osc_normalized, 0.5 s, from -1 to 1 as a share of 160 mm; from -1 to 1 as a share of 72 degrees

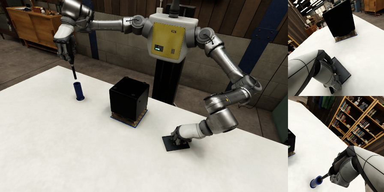R 633 -345 272, -1 0 -100, 98 18 -1, 27, tips 15 28 134, 26 70 135, 7 71 135, -12 47 60. L 643 294 13, -13 -6 -99, -39 92 0, 6, tips 17 -34 122, 19 -67 123, 7 -47 80, -11 -44 71. Base. Camera 1117 276 599, -73 -30 -62, -43 90 7

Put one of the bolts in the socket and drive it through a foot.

[0.000, 0.000, 0.000, 0.000, 0.000, 0.000, 0.77, 0.000, 0.000, 0.000, 0.000, 0.000, 0.000, 0.000, 0.000, 0.000, 0.000, 0.000, 0.000, -0.002, -0.003, -0.034, 0.000, 0.000, 0.000, 0.88, 0.000, 0.000, 0.000, 0.000, 0.000, 0.000, 0.000, 0.000, 0.000, 0.000, 0.000, 0.000, 0.000, 0.000, 0.000]
